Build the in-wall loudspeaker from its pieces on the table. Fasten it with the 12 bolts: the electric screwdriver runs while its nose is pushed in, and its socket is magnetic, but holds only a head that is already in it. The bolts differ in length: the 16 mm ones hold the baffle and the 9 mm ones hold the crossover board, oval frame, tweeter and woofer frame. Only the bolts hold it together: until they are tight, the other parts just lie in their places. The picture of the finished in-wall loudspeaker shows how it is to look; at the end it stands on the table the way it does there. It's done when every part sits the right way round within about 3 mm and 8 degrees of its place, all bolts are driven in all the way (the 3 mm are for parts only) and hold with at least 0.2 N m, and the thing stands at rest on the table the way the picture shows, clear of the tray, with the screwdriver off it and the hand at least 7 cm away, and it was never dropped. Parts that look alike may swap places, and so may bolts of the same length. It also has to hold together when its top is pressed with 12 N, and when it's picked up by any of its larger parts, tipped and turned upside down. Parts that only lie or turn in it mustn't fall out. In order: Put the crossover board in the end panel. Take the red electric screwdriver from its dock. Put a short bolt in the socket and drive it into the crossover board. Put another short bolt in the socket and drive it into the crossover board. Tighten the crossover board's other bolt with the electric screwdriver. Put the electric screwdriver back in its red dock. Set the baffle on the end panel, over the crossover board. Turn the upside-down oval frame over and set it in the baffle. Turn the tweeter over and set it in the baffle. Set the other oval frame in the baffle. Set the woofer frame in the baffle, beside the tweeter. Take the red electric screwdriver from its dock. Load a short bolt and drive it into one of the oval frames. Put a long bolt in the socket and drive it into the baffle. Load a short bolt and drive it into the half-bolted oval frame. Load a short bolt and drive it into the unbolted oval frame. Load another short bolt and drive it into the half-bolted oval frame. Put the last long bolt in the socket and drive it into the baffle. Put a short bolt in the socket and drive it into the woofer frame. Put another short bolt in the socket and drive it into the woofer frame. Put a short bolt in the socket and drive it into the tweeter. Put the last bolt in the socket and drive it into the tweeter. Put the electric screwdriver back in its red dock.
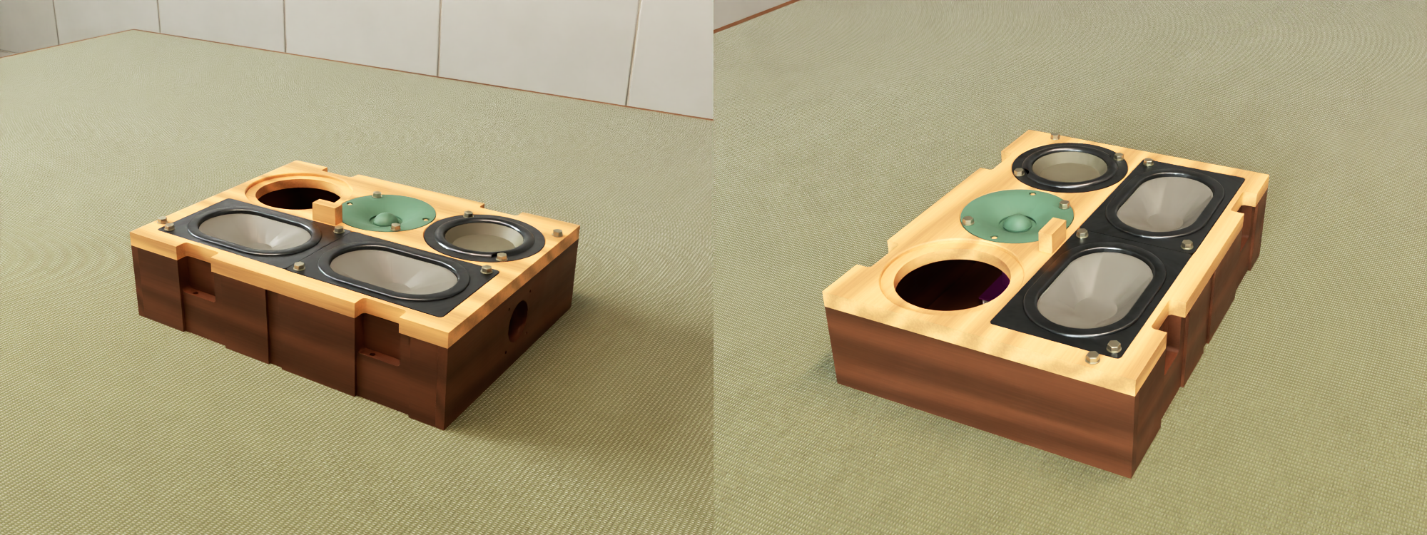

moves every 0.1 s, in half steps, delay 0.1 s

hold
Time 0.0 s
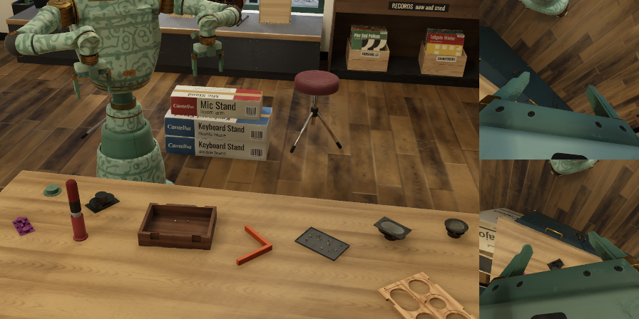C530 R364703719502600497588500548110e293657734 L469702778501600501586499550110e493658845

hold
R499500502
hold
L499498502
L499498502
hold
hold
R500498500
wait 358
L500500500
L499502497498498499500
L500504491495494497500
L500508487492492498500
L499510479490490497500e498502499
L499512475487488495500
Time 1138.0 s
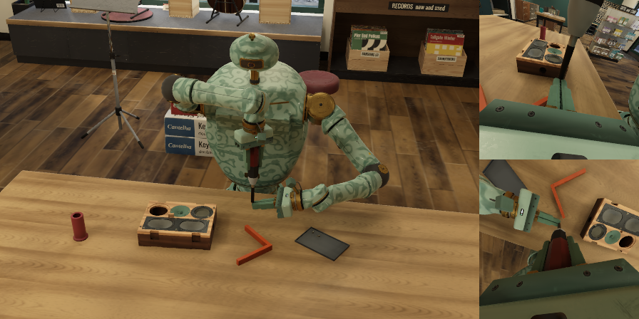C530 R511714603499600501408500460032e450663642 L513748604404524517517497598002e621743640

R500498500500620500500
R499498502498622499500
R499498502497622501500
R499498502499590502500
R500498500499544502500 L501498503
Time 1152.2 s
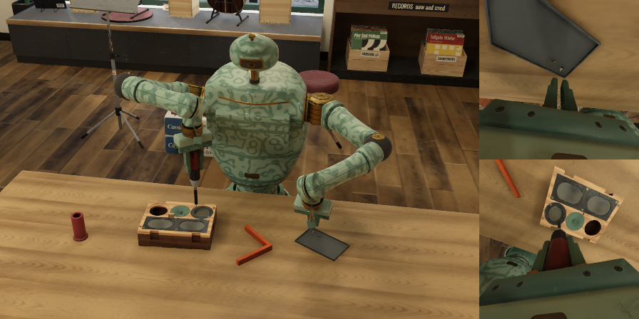C530 R464722611500600502412500453032e409668658 L563764599515591539407500536008e612704621

hold
hold
hold
hold
hold
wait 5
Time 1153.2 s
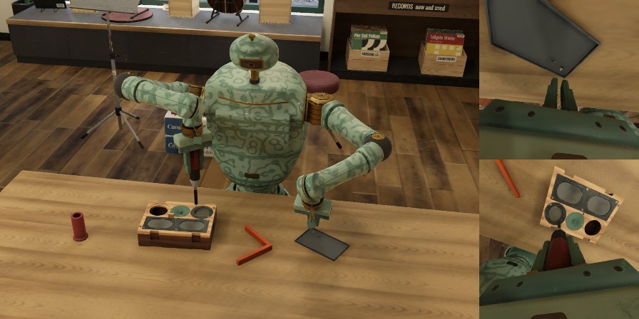C530 R464722611500600502412500453032e409668658 L563764599515591539407500536008e612704621

hold
hold
hold
hold
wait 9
R499500502 L501508503
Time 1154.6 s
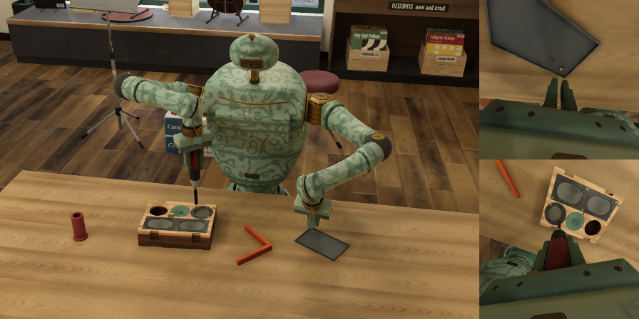C530 R464722611500600502412500453032e409668658 L563764599515591539407500536008e612704621

R498504504499500502500 L502524501
R498508504 L502530501
R499508502 L500524500
R501504503 L499514502
L502510505
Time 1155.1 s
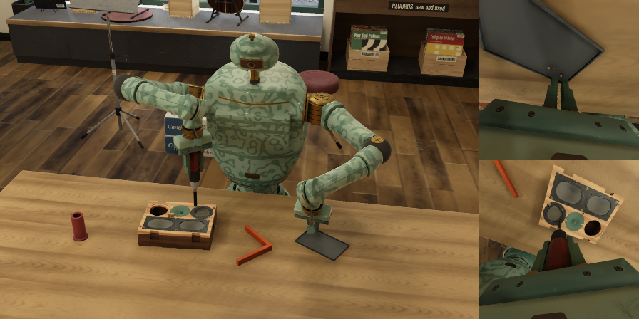C530 R464724611499600501412499453032e409668658 L563769599515591540407500536008e612707621

L502506505
R499502502
hold
hold
hold
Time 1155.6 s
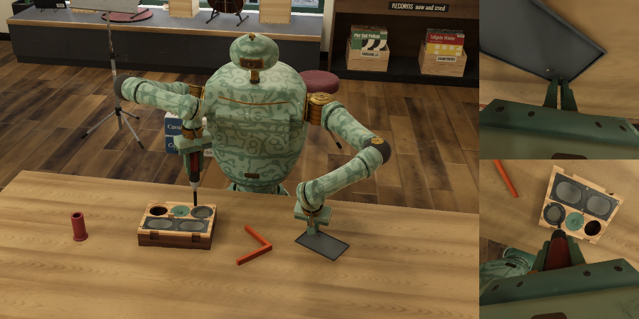C530 R464724611499600501412499453032e408668658 L563771599515591539407500536008e612708621

hold
R501502503
R503500508
R504500509
R497498501
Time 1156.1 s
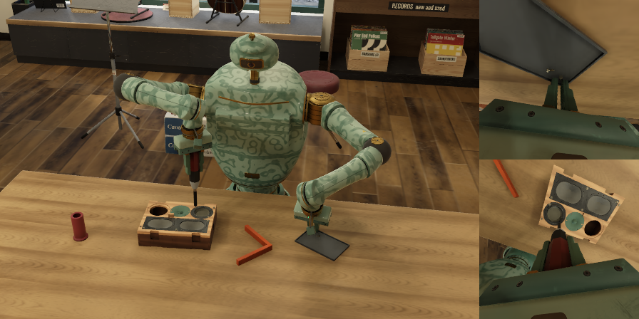C530 R464724611499600501412499453032e408668658 L563771599515591539407500536008e612708621

R494494495
R501496498
R507498504
R500496504
R493494501
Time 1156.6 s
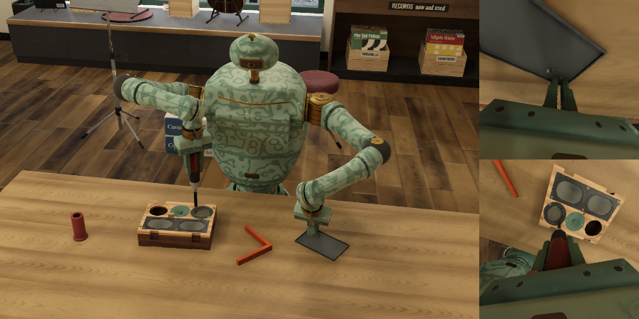C530 R464724611498600501412499453032e409668658 L563771599515591540407500536008e612708621

R501496498
R510498498
R506498501
R498498504
hold
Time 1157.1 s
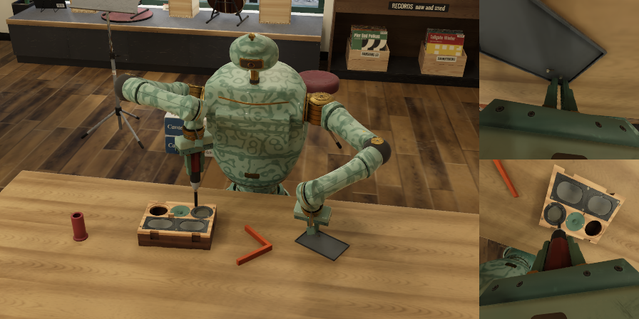C530 R464724611498600501412499453032e409669657 L563771599515591539407500536008e612708621

hold
hold
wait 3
L501500503500500500497
R501502503
R501506503
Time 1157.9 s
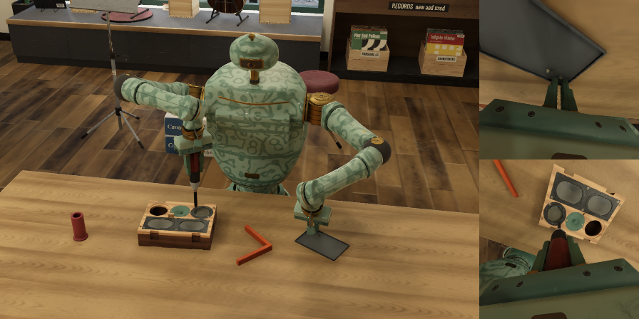C530 R464724611499600501412500453032e409669658 L563771599515591540407500536002e612708621

R499508502 L502500501500500500497
R500510500
R500512500 L500500500
R499512502 L500500500500500500504
R499510502
